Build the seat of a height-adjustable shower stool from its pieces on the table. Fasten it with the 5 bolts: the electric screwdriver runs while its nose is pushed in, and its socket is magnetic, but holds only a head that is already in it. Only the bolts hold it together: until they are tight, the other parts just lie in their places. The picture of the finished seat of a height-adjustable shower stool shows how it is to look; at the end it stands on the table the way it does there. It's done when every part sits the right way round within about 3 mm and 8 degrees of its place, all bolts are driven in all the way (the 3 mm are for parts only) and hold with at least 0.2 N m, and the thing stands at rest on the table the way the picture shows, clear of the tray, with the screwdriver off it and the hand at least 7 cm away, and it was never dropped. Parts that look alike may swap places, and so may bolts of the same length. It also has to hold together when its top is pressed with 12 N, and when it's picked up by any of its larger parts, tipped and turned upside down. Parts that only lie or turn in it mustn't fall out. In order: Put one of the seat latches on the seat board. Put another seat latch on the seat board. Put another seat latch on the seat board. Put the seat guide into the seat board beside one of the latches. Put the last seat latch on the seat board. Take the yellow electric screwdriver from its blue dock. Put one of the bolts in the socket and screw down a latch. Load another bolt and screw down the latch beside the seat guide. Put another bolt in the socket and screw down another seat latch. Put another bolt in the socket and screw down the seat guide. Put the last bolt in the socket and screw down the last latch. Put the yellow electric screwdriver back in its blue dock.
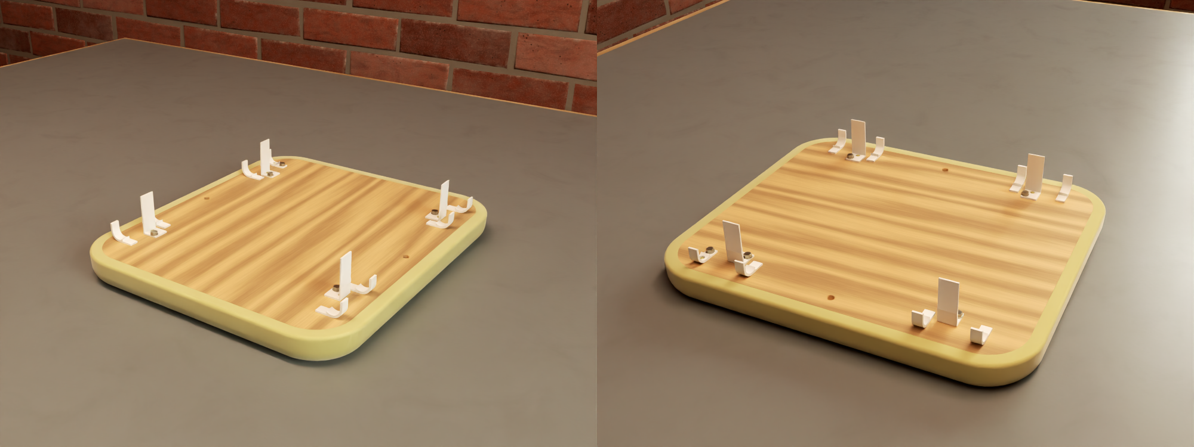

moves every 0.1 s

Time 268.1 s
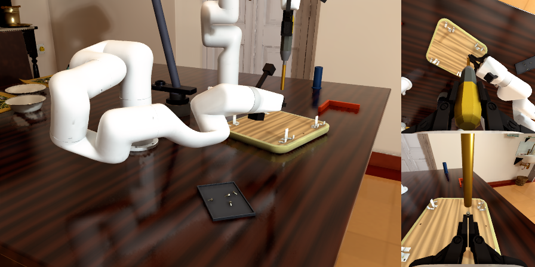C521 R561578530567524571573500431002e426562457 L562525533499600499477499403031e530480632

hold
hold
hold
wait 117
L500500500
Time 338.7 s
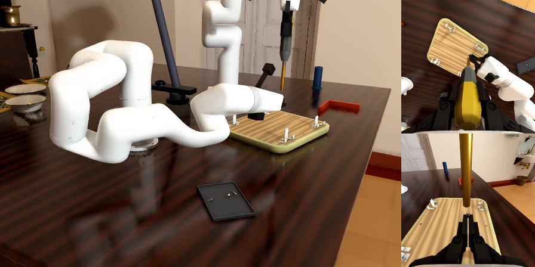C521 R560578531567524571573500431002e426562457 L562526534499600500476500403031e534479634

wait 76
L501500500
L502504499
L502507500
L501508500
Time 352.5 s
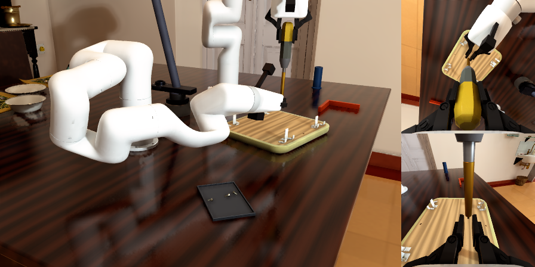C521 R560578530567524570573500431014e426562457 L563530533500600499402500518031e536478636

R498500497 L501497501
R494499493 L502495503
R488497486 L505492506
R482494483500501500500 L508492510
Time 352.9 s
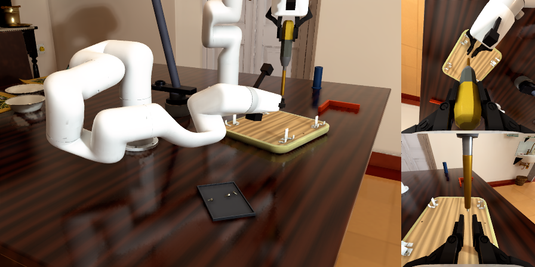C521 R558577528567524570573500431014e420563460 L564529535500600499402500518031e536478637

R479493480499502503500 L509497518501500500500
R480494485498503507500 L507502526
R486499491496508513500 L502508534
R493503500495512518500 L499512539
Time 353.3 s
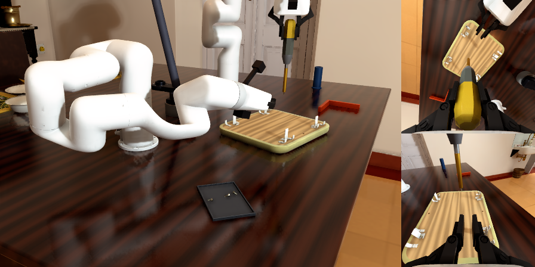C521 R550576521569533565567505426014e409553464 L567530545500600500402500518031e535474646

R499505506495513518500e535396485 L496514538
R504506507496513516500 L496512532
R506506510496513515500e584360531 L495511530
R509505511495515515500 L495511531
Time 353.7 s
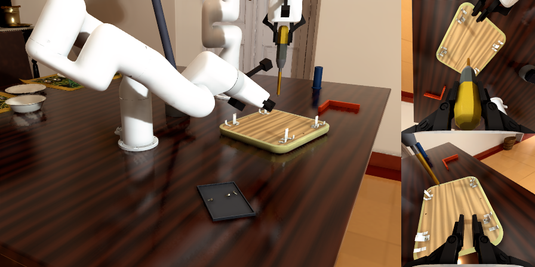C521 R551578523568555548549515414014e431504466 L565536559500600500402500518031e533470661

R513505511494517514500 L495511533
R515505508493518512500 L495511532
R509506506495515509500 L497510524
R505503508496512506500 L497508518
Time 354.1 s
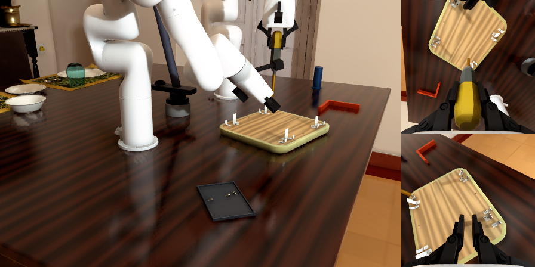C521 R555580528566570528526515404014e455474500 L563541572500600500402500518031e530470673

R503503506496512505500 L498506515500499500500
R502505509496512506500 L498506515
R501506508496511506500 L498507515
R499504509496509504500 L498506512
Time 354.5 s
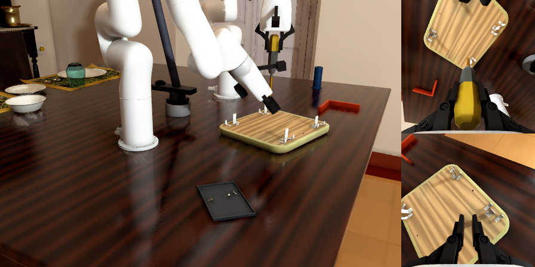C521 R556582531563577514508511401014e456470517 L562544579500600500401500517031e529470679

R497503506497509503500 L499504508
R494504505497509502500 L499505506
R495502505496509502500 L499505506
R495503505495509502500 L499505506e503501506
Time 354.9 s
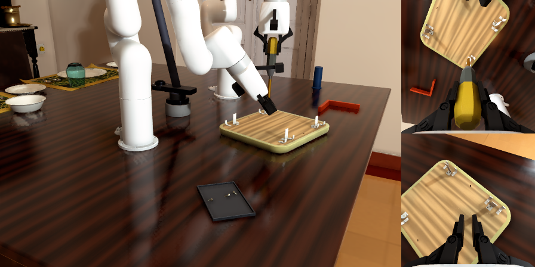C521 R554584533560580502494507400014e454470524 L561547582500600500401500517031e528470682

R496502506496509502500 L499504505
R491510507496509503500 L500505504
R488517508496510502500 L500506502
R488524504496509502500 L500505501
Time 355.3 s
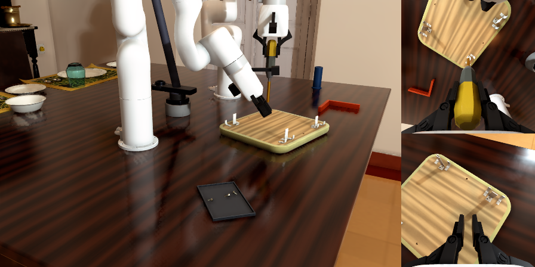C521 R550587535557582491481502402014e460470531 L561549583500600499401500517031e529471684

R496525503497505501500
R501523501
R500518501
R500511501
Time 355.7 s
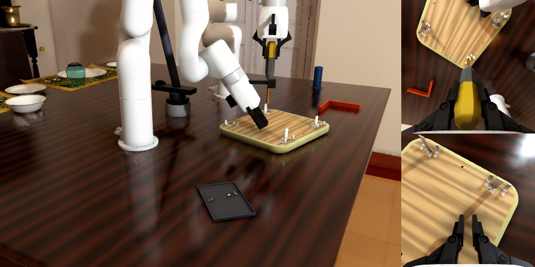C521 R549597536555582486476499403014e473473534 L561550583500600500401500517031e529471684

R500508501
R501504501
R500503501
hold
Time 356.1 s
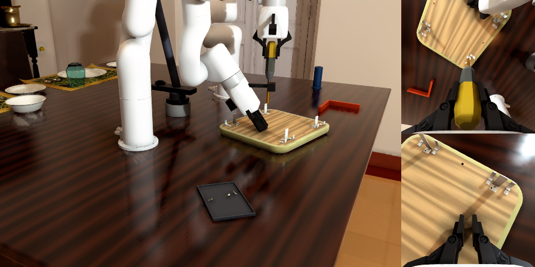C521 R549599536555582486476499403014e476474534 L561550583500600500401500517031e529471684

hold
hold
R500502500
hold
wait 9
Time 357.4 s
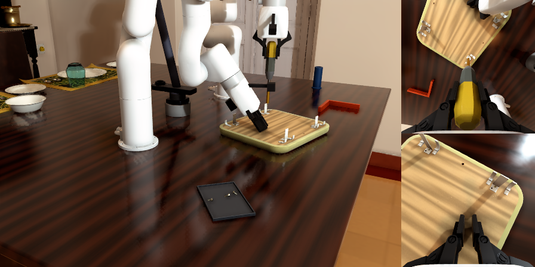C521 R549599537556582486476500403014e477475534 L561550583500600500401500517031e529471684

hold
hold
hold
hold
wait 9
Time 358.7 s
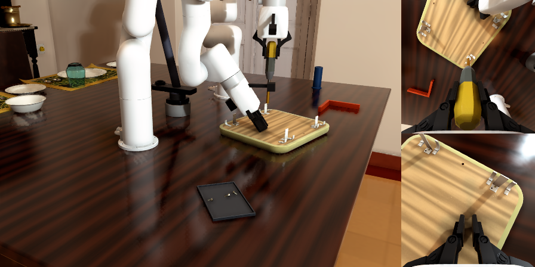C521 R549599537556582486476500403014e477475534 L561550583500600500401500517031e529471684

hold
hold
hold
hold
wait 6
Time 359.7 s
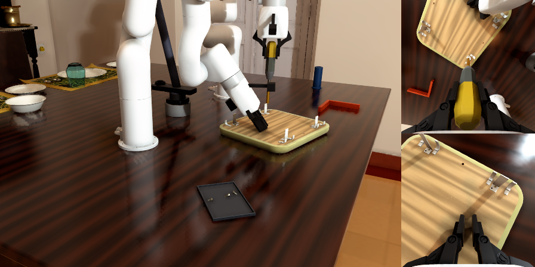C521 R549599537556582486476500403014e477475534 L561550583500600500401500517031e529471684

hold
hold
hold
hold
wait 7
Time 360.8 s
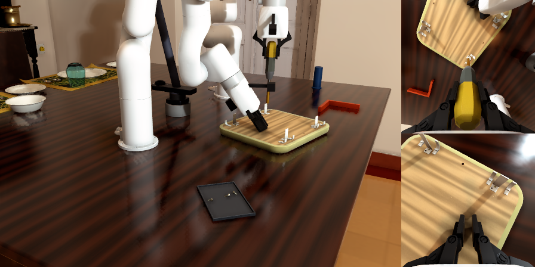C521 R549599537556582486476500403014e477475534 L561550583500600500401500517031e529471684

hold
hold
hold
hold
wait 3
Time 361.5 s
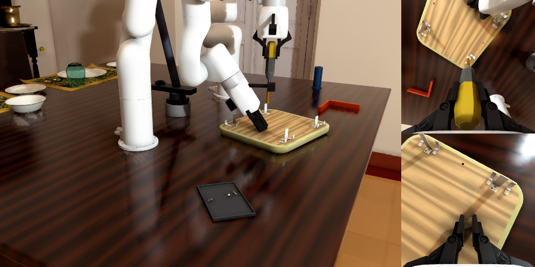C521 R549599537556582486476500403014e477475534 L561550583500600500401500517031e529471684

hold
hold
hold
hold
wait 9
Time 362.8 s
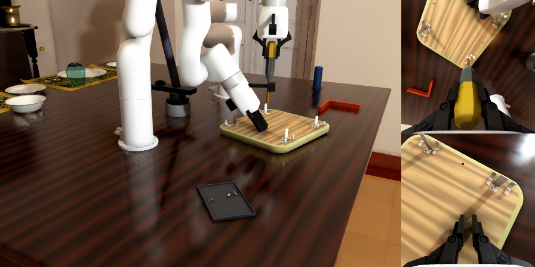C521 R549599537556582486476500403014e477475534 L561550583500600500401500517031e529471684

hold
hold
hold
hold
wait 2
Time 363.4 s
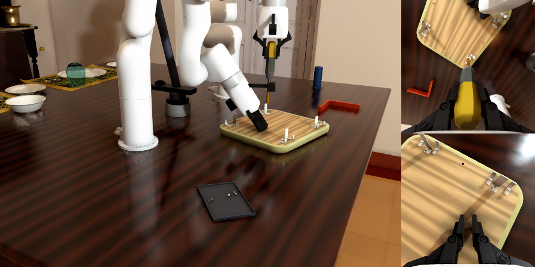C521 R549599537556582486476500403014e477475534 L561550583500600500401500517031e529471684

hold
hold
hold
hold
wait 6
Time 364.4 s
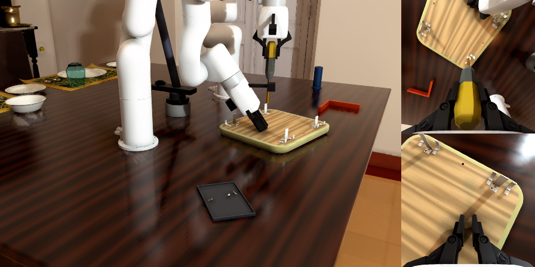C521 R549599537556582486476500403014e477475534 L561550583500600500401500517031e529471684

hold
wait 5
L500502500
L501507500
L501512501
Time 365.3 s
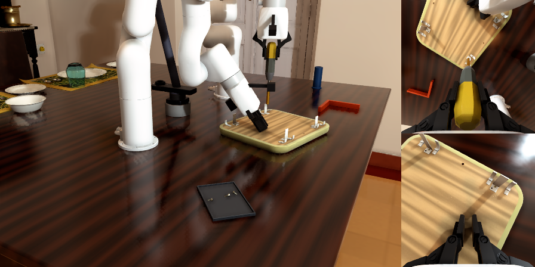C521 R549599537556582486476500403014e477475534 L561552583500600500401500517031e529471683

L500514501
L500512500
L500508500
L500503499
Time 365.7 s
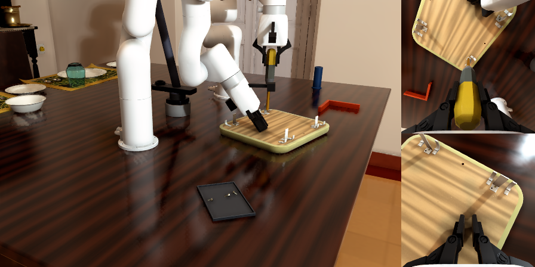C521 R549599537556582486476500403014e477475534 L561557583500600499401500517031e529470682

hold
hold
hold
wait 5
L500500500
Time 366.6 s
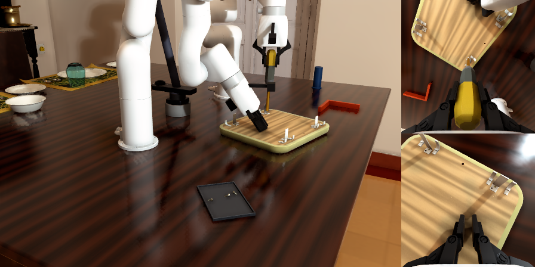C521 R549599537556582486476500403014e477475534 L561557583500600500401500517031e529470682

L500501501500506500500
L500501501500514500500
L500500500500519500500
L500500499500520500500
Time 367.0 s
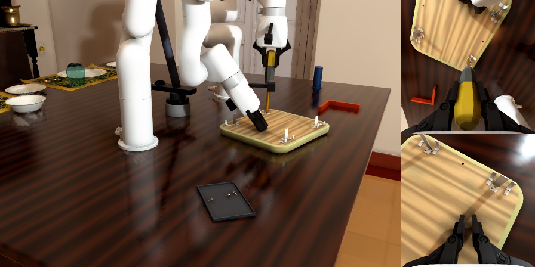C521 R549599537556582486476500403014e477475534 L561558583500600500406500533031e530470682

L500500499500520500500
L501500500500519500500
L500500501500508500500
L499500501500492500500
